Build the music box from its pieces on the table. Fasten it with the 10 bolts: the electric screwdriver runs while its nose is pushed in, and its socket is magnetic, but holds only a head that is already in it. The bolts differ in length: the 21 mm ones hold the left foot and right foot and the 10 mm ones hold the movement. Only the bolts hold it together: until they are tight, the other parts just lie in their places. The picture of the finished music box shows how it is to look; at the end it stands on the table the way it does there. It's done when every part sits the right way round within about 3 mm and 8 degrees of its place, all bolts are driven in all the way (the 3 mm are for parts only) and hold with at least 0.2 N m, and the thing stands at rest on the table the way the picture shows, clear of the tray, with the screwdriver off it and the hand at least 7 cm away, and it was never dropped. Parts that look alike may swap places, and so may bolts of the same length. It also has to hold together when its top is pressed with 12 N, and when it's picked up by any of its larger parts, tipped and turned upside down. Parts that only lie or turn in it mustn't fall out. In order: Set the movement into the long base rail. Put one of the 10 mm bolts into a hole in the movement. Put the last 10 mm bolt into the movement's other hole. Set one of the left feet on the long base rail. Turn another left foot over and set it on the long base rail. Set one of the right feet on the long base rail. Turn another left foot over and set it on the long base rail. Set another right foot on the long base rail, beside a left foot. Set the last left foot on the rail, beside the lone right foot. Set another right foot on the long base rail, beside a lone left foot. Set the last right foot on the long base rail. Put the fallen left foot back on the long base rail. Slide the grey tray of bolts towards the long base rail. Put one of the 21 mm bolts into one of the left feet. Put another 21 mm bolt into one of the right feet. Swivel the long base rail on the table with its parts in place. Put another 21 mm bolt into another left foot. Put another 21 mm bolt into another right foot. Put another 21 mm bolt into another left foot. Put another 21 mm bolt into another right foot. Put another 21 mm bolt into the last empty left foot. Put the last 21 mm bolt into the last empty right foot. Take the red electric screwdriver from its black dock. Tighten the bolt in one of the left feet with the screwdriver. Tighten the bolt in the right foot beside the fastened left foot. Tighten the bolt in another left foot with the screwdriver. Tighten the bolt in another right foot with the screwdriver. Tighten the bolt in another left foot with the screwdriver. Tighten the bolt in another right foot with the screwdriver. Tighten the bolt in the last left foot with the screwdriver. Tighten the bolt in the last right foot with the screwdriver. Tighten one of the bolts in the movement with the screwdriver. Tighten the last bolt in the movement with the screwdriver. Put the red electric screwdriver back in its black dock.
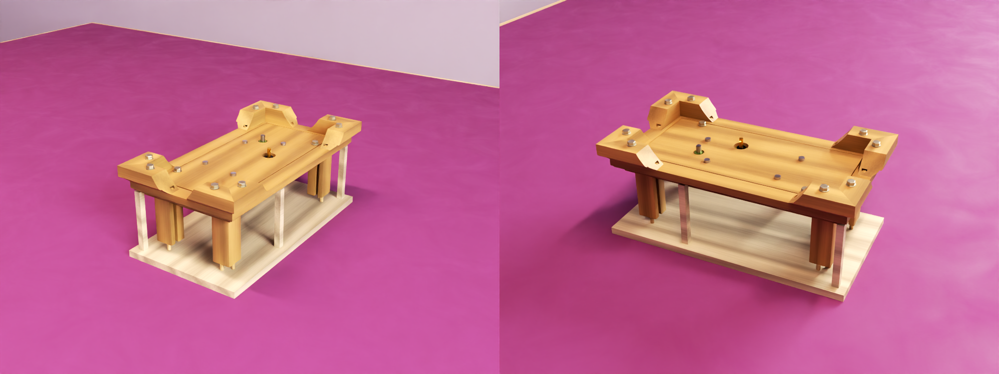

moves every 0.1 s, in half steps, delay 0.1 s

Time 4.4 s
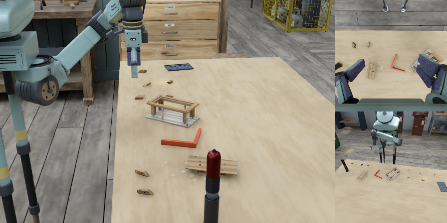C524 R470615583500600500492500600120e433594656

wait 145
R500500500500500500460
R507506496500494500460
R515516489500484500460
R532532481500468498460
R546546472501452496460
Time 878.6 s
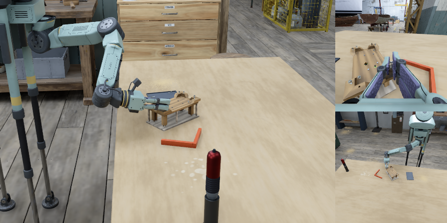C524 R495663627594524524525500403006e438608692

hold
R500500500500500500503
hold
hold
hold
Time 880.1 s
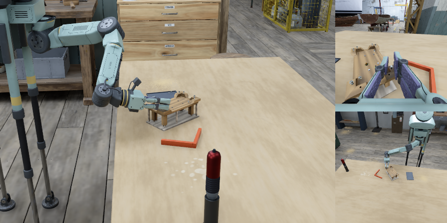C524 R495663627594524524525500403016e439607693

hold
R500494500
R500488500
R498478501
R494470500
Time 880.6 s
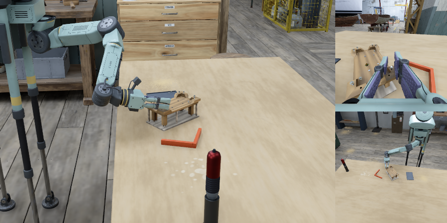C524 R495661627594524524525500403016e438606693

R494470499
R494476499
R496486501
hold
hold
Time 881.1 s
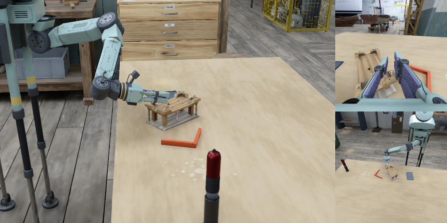C524 R493655627594524524525500403016e438603694

hold
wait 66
R500496500
R499484498
R497474503500498502494
R500472525497494512500
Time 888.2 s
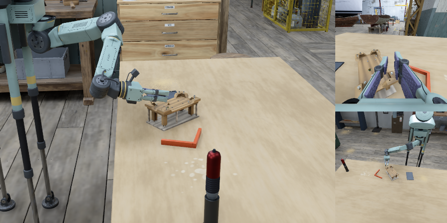C524 R493652627594524524525500403016e438601695

R505478553493492521500
R509496579489488528500
R508514593487484534500
R507524597486484538500e514488592
R506524600484484537500
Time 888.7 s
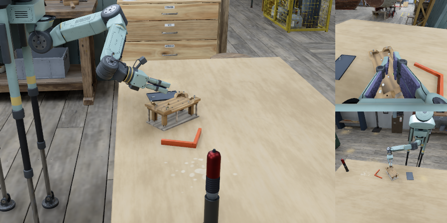C524 R495652646581549530536499407010e441596714

R508520601484484537500
R506520598484484537500
R504514598482482537500
R504510600481482536500
R502510599479482536500
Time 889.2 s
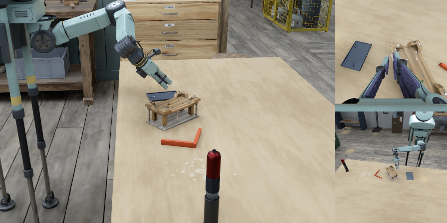C524 R496657673556577531549499413010e441597741

R500514597479484534500
R503520594480484532500
R504528590480484532500
R501542585478486530500
R502550583479486528500
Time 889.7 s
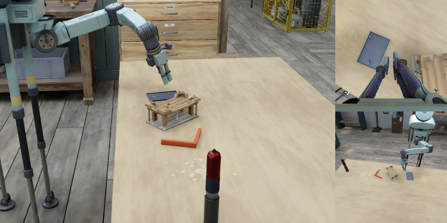C524 R497663696527594519561499421010e436604764

R502554583479486526500
R502554583479486526500
R502550573480488522500
R503542561483490518500
R501530544488492514500
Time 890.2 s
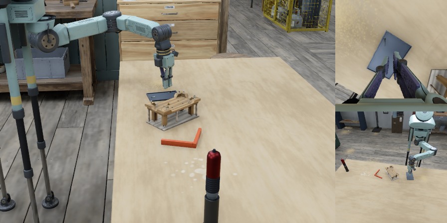C524 R497676716505600503570499429010e430616778

R501520529493494511500
R499508512
hold
hold
hold
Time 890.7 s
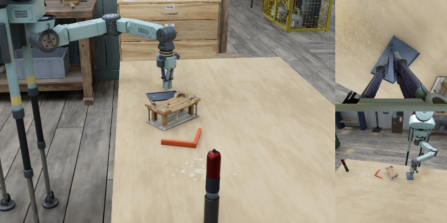C524 R497679720500600500572500430010e429618779

hold
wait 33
R504500507503500495500
R512502517512500486500
R521506530524500477500
R528508538533502469500
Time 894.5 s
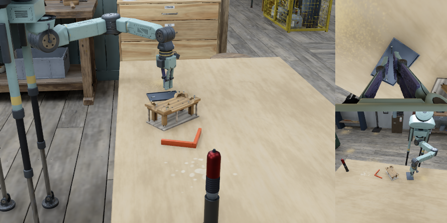C524 R499679722506600506572500430010e429616780

R530508538533502467500
R526512537530500470500
R518514527522500479500
R506514510511500490500
R497508497
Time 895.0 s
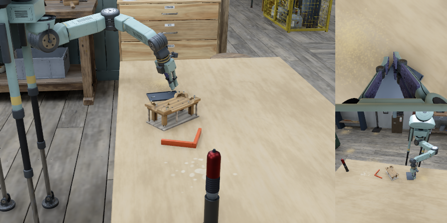C524 R505682731529591530571500430010e428612780

R492504492
R490502491
R490502491
R490500489
R490500489
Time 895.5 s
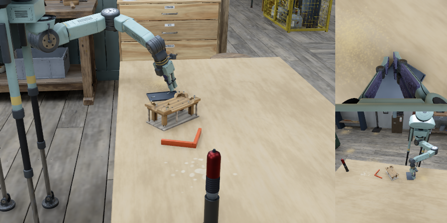C524 R503683729529591530571500430010e429612780

R490498489
R492500492
R494500492
R494500492
R495496495
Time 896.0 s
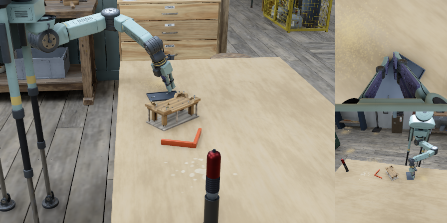C524 R501683726529591530571500430010e429612779

R499488498
R500486500
R500492500
R500498500
hold
